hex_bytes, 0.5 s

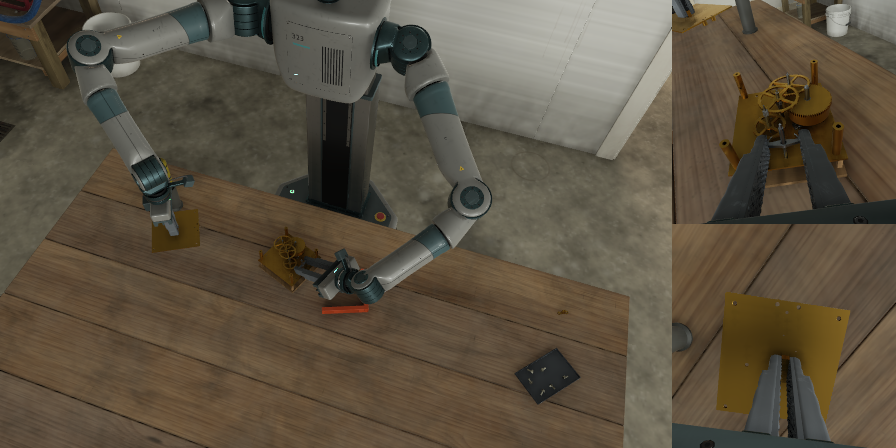R -431 1348 900, 1 100 3, 17 3 -98, 7. L -59 1409 821, -66 53 54, 64 1 77, 33. Base. Camera 1468, 2 82 57, 100 -2 0

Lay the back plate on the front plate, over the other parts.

D5E8ED71F80A7C3B94FFF7FD8027FD800800800D2A800800800
